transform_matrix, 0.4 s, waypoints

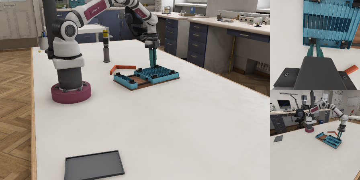R 489 172 807, 2 -10 -99, -98 -22 0, 10. Camera -106 -1009 1186, 35 86 -38, 93 -38 0
matrix: 0.215 -0.976 0.023 0.489 -0.971 -0.216 -0.102 0.172 0.104 0.000 -0.995 0.807; gripper: 0.010

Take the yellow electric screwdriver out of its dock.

matrix: 0.220 -0.975 0.024 0.489 -0.971 -0.221 -0.095 0.173 0.098 -0.002 -0.995 0.838
